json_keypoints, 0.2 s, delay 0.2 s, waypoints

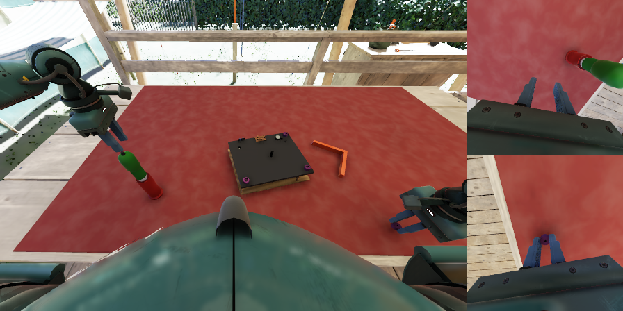R 236 -459 35, 0 2 -100, 99 14 1, 18. L 428 332 165, 0 -4 -100, -98 -18 1, 36. Base. Head 0 50. Camera 106 0 488, 64 0 -77, 0 -100 0
{"right": {"points": [235.7, -461.5, 155.4, 217.5, -462.0, 35.3, 254.9, -456.8, 35.6]}, "left": {"points": [428.3, 336.6, 284.9, 400.5, 327.5, 165.2, 455.4, 337.3, 164.7]}, "base": [0.0, 0.0, 0.000], "head": [0.000, 0.872]}

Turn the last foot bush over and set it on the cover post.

{"right": {"points": [256.1, -427.2, 212.2, 246.0, -399.6, 95.4, 266.3, -399.2, 95.5]}, "left": {"points": [417.9, 319.5, 361.9, 390.1, 290.9, 245.3, 445.9, 293.9, 244.6]}, "base": [0.0, 0.5, 0.000], "head": [0.000, 0.871]}
